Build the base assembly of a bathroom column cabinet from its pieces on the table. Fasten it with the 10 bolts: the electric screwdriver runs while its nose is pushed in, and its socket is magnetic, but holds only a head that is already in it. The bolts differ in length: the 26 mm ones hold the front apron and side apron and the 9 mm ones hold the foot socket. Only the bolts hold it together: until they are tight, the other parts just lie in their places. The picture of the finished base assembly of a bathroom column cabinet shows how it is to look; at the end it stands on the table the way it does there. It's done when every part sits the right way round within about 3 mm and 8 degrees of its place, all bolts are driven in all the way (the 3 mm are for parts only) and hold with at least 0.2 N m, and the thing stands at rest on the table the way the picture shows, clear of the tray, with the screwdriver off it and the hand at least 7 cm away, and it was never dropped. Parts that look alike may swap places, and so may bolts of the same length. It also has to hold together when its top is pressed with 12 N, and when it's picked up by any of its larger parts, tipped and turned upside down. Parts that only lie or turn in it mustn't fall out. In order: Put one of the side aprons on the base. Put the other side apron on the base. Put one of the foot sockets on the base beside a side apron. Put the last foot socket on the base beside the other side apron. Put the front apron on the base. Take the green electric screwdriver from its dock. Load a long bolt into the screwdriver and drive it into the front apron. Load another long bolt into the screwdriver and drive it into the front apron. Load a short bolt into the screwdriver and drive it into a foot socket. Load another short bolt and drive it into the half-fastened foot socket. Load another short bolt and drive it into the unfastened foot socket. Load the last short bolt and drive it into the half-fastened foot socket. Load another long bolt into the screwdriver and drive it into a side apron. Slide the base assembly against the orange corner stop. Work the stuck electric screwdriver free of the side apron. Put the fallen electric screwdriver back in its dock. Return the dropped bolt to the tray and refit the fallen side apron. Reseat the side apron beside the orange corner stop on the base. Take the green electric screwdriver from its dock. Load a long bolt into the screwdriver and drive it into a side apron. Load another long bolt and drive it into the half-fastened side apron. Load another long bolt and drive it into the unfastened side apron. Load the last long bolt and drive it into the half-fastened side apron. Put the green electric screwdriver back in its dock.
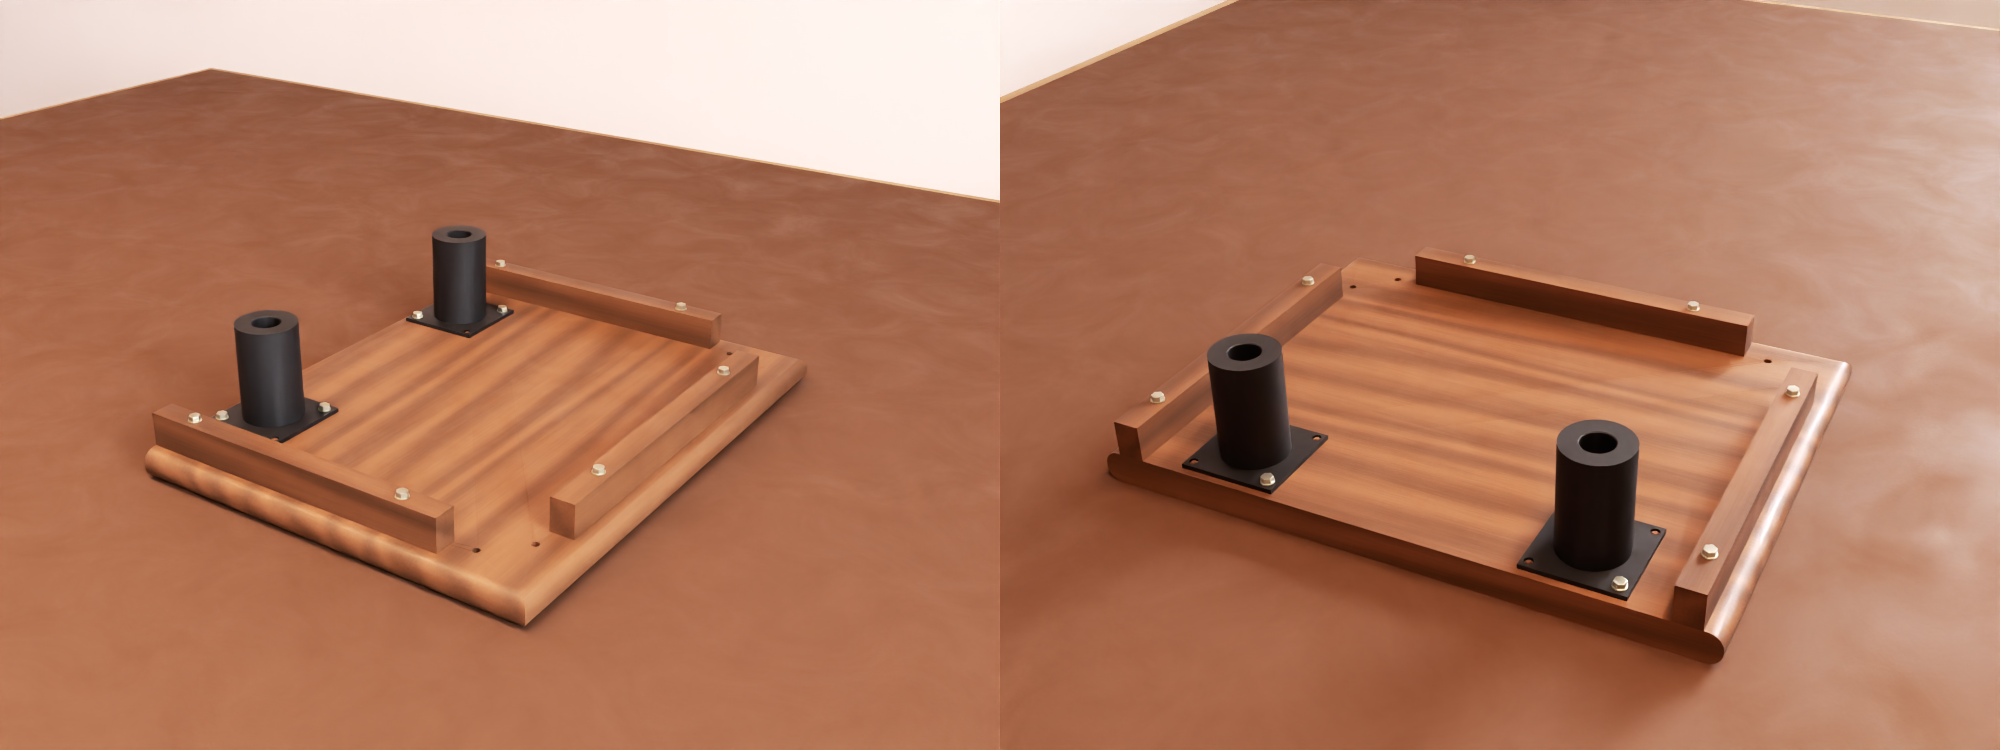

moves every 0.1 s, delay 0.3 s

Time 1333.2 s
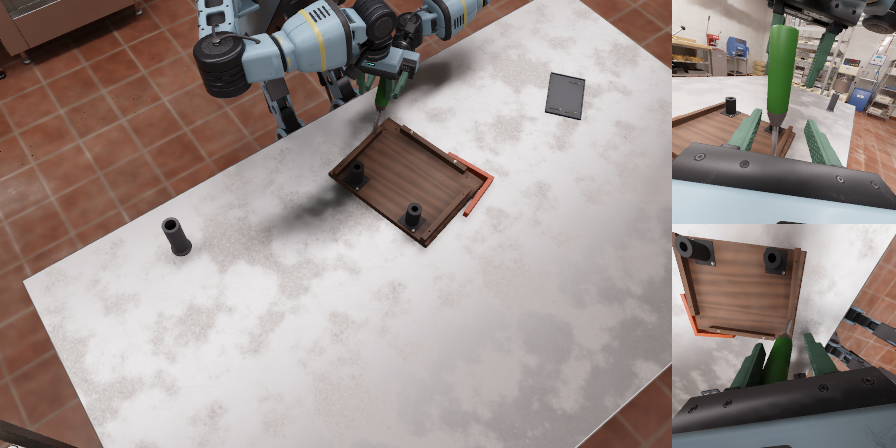C561 R526751472508600497407508537054e450700445 L530762484464502407407503536060e613746577

hold
hold
hold
hold
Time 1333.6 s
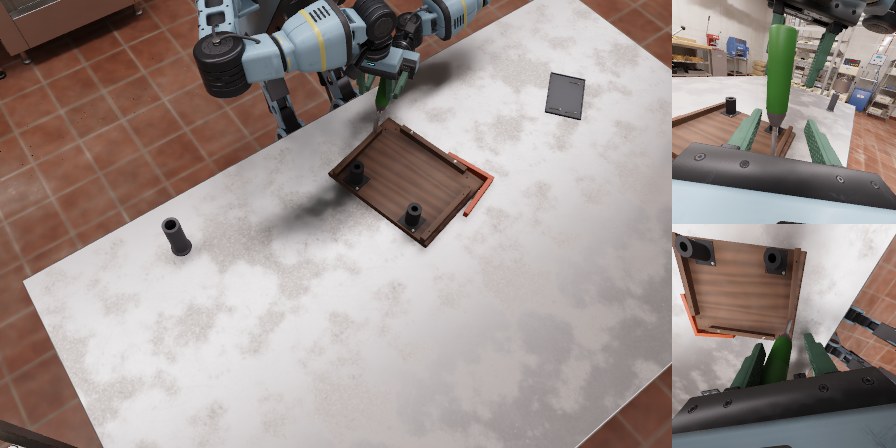C561 R526751472508600497407509537054e450700445 L530762484464502407407503536060e613746577

hold
hold
hold
hold
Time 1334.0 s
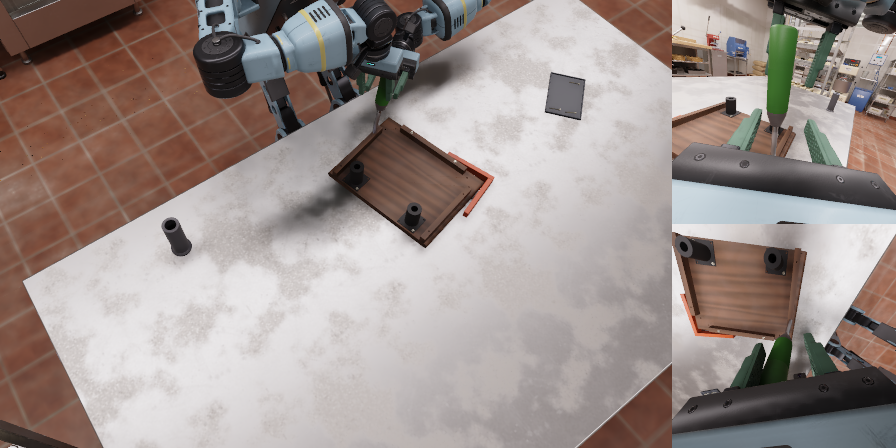C561 R526751472508600497407509537054e450700445 L530762484464502407407503536060e613746577

hold
hold
hold
hold
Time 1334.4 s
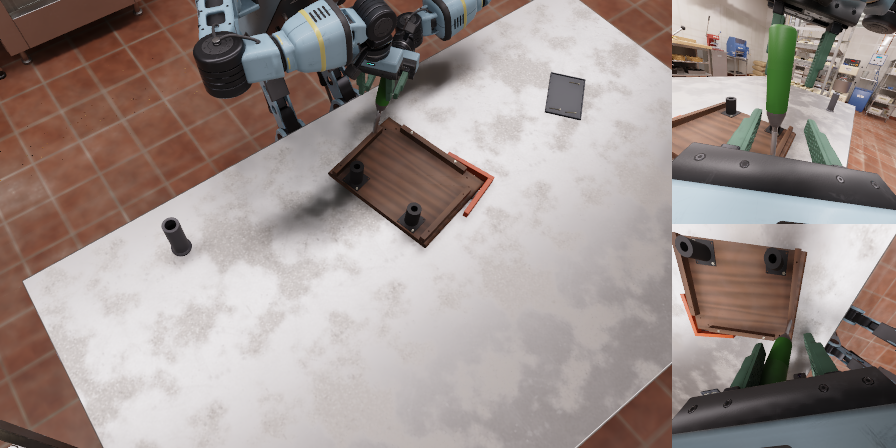C561 R526751472508600497407509537054e450700445 L530762484464502407407503536060e613746577

hold
hold
hold
R500500500500500500538
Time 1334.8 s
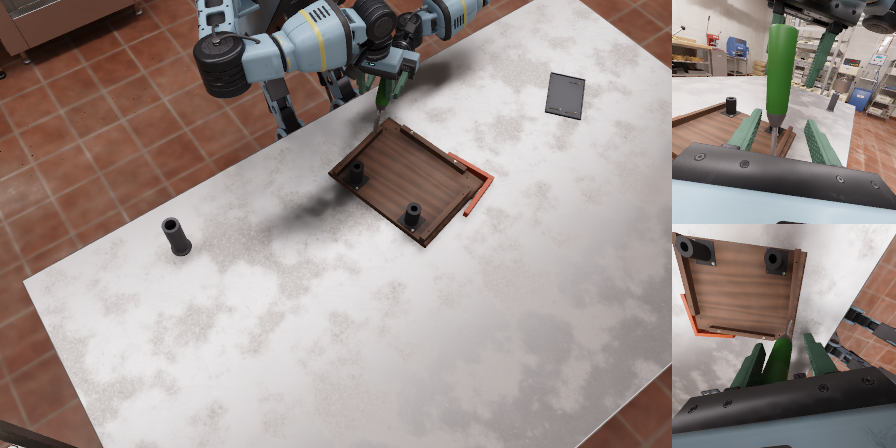C561 R526751472508600497407509537054e450700445 L530762484464502407407503536060e613746577

hold
hold
hold
hold
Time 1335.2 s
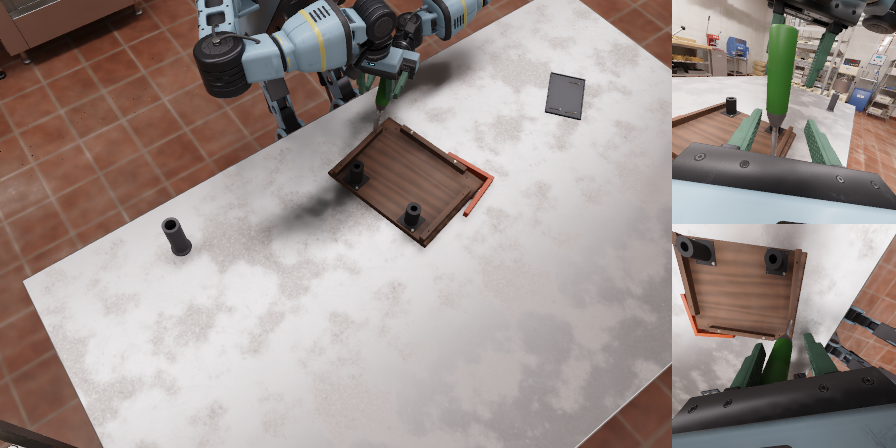C561 R526751472508600497407508537061e450700445 L530762484464502407407503536060e613746577

hold
R501500501500500501500
R504499503500500503500
R507499505501500506500
